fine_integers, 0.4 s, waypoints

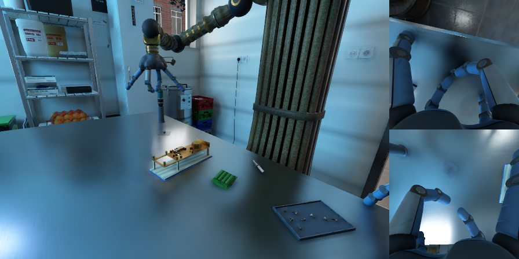R 560 -335 239, 0 0 -100, 73 68 0, 30, tips 0 -25 163, 146 0 158, 0 24 163, -146 0 158. L 390 584 10, 0 0 -100, -83 56 0, 13, tips 0 16 164, 121 0 174, 0 -16 164, -122 0 173. Base. Camera 945 519 345, -57 -76 -32, -80 60 1
55997,-33462,23851,-12571,-28789,-50,2956,0,-2492,16256,14574,-8,15760,22,2424,16275,-14559,-7,15770,38953,58364,1017,14760,-27679,-3,1287,0,1607,16357,12130,5,17438,5,-1640,16357,-12223,3,17330,0,0,0

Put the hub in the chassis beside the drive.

56002,-33437,23868,-12572,-28789,-44,2968,0,-2506,16260,14540,-9,15803,23,2477,16259,-14532,-8,15807,39025,58220,2817,14763,-27697,-18,0,0,867,15778,11554,5,17737,3,-528,15538,-11604,3,17665,0,-8,-4
